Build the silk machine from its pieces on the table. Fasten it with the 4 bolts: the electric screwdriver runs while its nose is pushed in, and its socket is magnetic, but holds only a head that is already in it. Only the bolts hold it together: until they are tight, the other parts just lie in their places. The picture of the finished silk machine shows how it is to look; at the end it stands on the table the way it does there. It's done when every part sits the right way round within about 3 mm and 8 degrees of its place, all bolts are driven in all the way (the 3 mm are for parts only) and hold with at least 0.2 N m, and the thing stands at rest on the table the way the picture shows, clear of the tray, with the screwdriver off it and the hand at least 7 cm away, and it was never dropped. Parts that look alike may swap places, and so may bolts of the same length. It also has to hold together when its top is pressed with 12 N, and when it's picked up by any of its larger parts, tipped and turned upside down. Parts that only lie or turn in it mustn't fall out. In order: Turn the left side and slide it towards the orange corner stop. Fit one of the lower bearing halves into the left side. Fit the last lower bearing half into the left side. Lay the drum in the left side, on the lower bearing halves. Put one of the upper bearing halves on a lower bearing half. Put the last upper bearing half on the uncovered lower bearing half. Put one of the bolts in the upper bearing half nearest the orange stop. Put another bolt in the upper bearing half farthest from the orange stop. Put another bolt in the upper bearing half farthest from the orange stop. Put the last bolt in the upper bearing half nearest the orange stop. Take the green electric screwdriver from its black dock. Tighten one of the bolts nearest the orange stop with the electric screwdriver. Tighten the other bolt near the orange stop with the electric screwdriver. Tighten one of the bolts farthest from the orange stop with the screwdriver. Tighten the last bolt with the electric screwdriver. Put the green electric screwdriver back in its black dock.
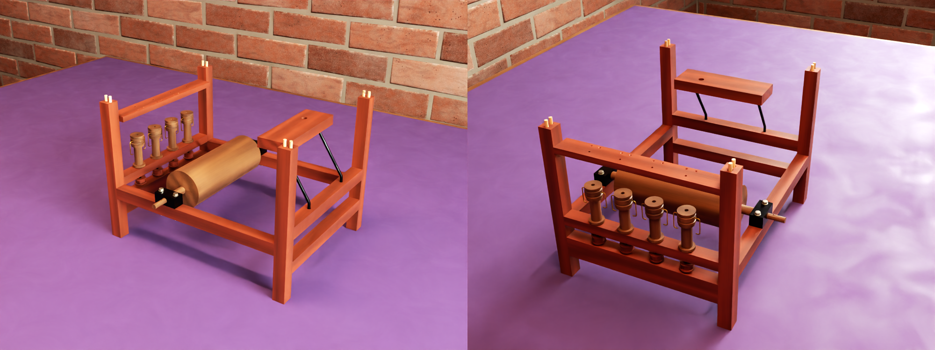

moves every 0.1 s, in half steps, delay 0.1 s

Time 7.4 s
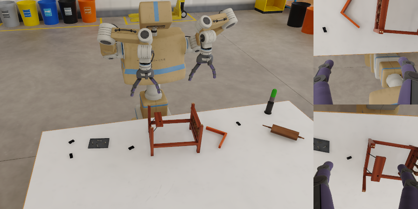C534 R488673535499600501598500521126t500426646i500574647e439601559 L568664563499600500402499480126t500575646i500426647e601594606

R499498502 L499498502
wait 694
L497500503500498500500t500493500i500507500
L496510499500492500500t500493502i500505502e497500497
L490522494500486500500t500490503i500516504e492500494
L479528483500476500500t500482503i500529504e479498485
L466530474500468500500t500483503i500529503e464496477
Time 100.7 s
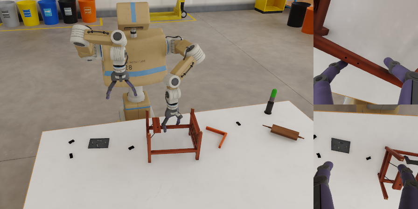C534 R456673528499600501598500521126t500426646i500574647e408601552 L524731533499600500418500443072t500545646i500456646e554631569

L501496502498520501500
L501496502498518501500
L503498503500512500500
L505498503500508500500
L509496504500508500500e511510501
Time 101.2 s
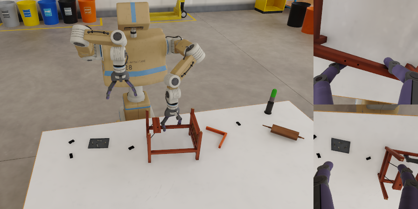C534 R456673528499600501598500521126t500426646i500574647e408601552 L525731533499600500410499457072t500545646i500456646e554630569

L514496506500510500500
L521498509500514500500
L525496507500518500500t500498500e518504505
L529496506500522500500
L531498506500524500500t500497500
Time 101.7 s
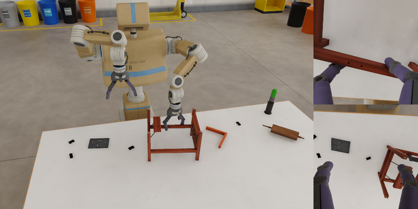C534 R456673528499600501598500521126t500426646i500574647e408601552 L529731534499600500406499467074t500546646i500456647e558631570

L533498507499526498500e523506506
L533498507499528498500t500497500
L535496505500530500500
L534496503500532500500t500497500e523508508
L534496501500532500500
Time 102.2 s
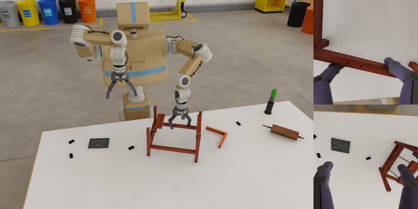C534 R456673528499600501598500521126t500426646i500574647e408601552 L538731535499600500401499490074t500545646i500455647e565631573

L534496501500530500500i500502500e517508508
L533496499499530498500i500503500e516510506
L531496500499530498500
L527498499500526500500
L522498498500524500500i500504500
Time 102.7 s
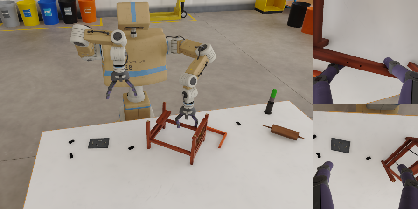C534 R456673528499600501598500521126t500426646i500574647e408600552 L548731534499600500401499517073t500544646i500454647e571633575

L520496496499522498500
L518496497500520500500
L515496500500518500500
L511496501498514499500t500497499i500504500
L506496500498510499500
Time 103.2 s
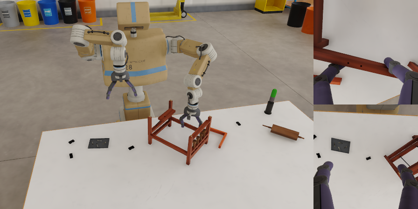C534 R456673528499600501598500521126t500426646i500574647e408601552 L553731533499600501406499534073t500545646i500455647e572632576

L502496501500502500500t500497500
L501496502500492500500
L499496502500484500500i500504500
L497496503500482500500
L497496503500480500500t500501500i500499500
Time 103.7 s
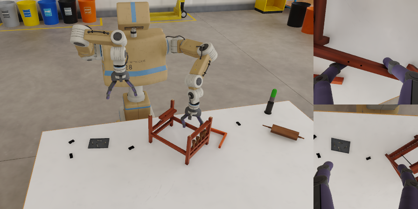C534 R456673528499600501598501521126t500426646i500574647e408601552 L555731533499600500405499531068t500542646i500458647e573632576

L499498502500478500500t500502500i500498500
L499490502500484500500
L499472502500492500500i500498500
L499456502t500501500
L499450502
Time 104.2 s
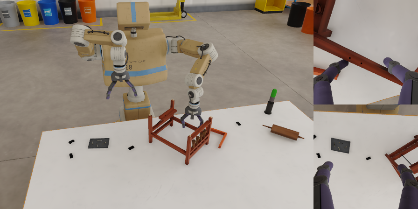C534 R456673528499600501598501521126t500426646i500574647e408601552 L554729533499600500401499516070t500544646i500457647e573632577

L498456501
L499474502
hold
hold
hold
hold
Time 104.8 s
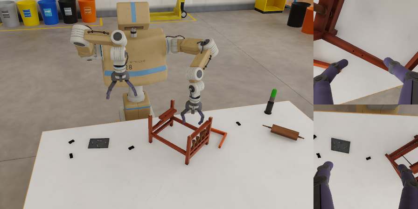C534 R456673528499600501598501521126t500426646i500574647e408601552 L554721533499600500401499516072t500544646i500456647e574627578

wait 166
Rt500503500i500497500
R495508504500506500500t500512500i500488500 L497484505
R492522502500512500500e495508497 L498466509
R488536501500520500500t500510499i500489499e489508497 L497444519
R482546503500528500500t500507500i500490500e481510493 L494426531
R479554506499532498500t500506500i500489500e478512489 L491418540
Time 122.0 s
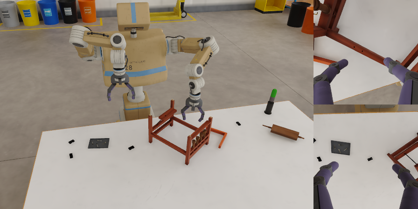C534 R455678528499600501599501512106t500438646i500561647e406602551 L554714535499600500401499516072t500544646i500456647e575623581

R477560507499534498500t500505500i500488500 L488416545
R474558505500536500500t500506500i500489499e479528479 L487416549
R474556503500536500500t500507500i500489494 L485418550e499442540
R474558505498536501500t500508500i500488489 L486422554
R475558507498534499500t500508499i500487485 L485430558e494446545
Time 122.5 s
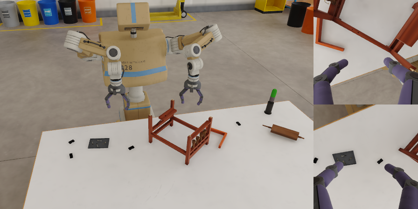C534 R449694528499600501598501480079t500448646i500544645e400607547 L552693546499600499401499516072t500544646i500456647e579609592

R477558507499534498500t500508496i500489489 L488462547
R475558507500536500500t500508493i500489494 L491498527
R476558505500536500500t500508490i500490498 L495510512
R478558504500534500500t500512488i500495500
R478558504498534501500t500510491i500495500
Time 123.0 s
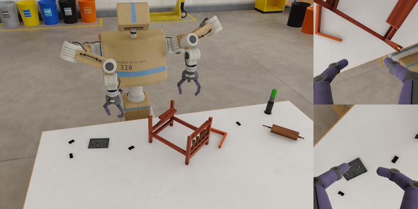C534 R443711530500600501586501449048t500461639i500526631e395619541 L549685556499600500401499516072t500544646i500456647e580602599

R477558507498534499500t500508495i500496500e488538489
R479558506499536498500t500506498i500497500 L499498502
R482554503500534500500t500505499
R490546503498524501500t500505500
R495538504498514501500t500504499i500498499
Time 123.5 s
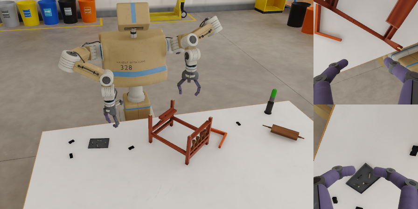C534 R438727530500600501565501424029t500474630i500520631e392630538 L549686556499600500401499516072t500544646i500456647e580603599

R497520503t500505498i500494497
R499504502499502498500t500507497i500490495
R499498502i500491496
Rt500499502i500505502
Ri500508504
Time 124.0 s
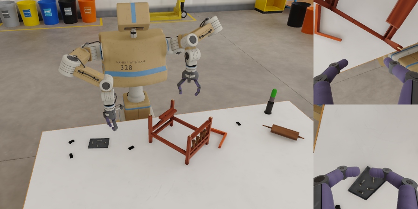C534 R437732531500600501559500419013t500483627i500512627e392634537 L549686556499600500401499516072t500544646i500456647e580603599

hold
hold
hold
hold
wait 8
B505506500
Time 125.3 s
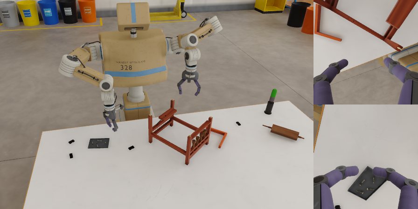C534 R437732531500600501559500420024t500479630i500520631e392634537 L549686556499600500401499516072t500544646i500456647e580603599

B513517500
B521529499
B528538499
B531542500
B531541500
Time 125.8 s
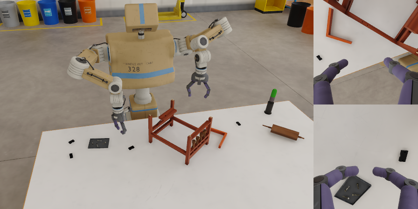C534 R453733523501600501559500419024t500479630i500520631e405634531 L565686548499600500401499516072t500544646i500456647e593603593

B526535499
B519526499
B510513500
hold
hold
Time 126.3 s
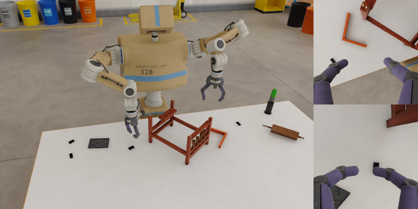C534 R468732516500600501559500419024t500479630i500520631e422634523 L580686541499600500401499516072t500544646i500456647e610602585

hold
hold
hold
hold
hold
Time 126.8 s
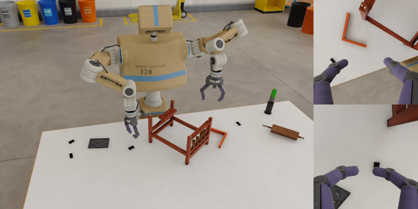C534 R468732516500600501559500419024t500479630i500520631e423634523 L580686541499600500401499516072t500544646i500456647e611603585

hold
hold
hold
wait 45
R499500498
R498506486
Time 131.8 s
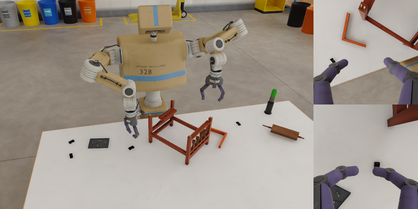C534 R468732516500600501559500419024t500479630i500520631e422634523 L580686541499600500401499516072t500544646i500456647e610603585

R496516472
R496524455
R494526450
R495530468
R497528488
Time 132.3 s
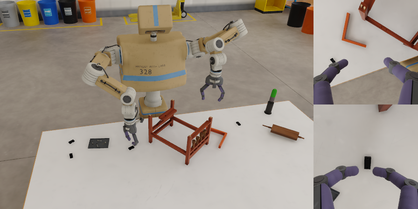C534 R467739506500600501559501419024t500479630i500520631e424638522 L580686541499600500401499516072t500544646i500456647e610603585

R498516499
hold
hold
hold
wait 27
R499504502
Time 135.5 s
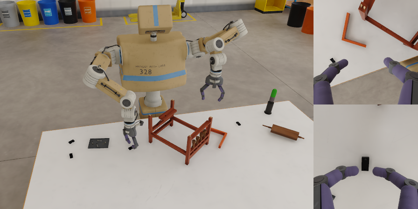C534 R467742505500600501559500419024t500479630i500520631e425641522 L580686541499600500401499516072t500544646i500456647e610603585

R499516502
R499522502
R499518502
R499512502
R499508502
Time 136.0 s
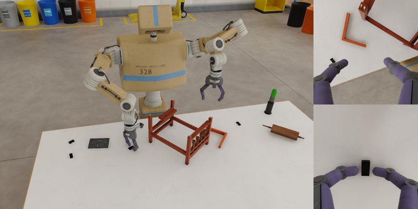C534 R467747506500600501559500419024t500479630i500520631e426644522 L580686541499600500401499516072t500544646i500456647e610603585

R499504502
hold
Rt500503500i500499500
Rt500506500i500495500
hold
Rt500504500i500495500
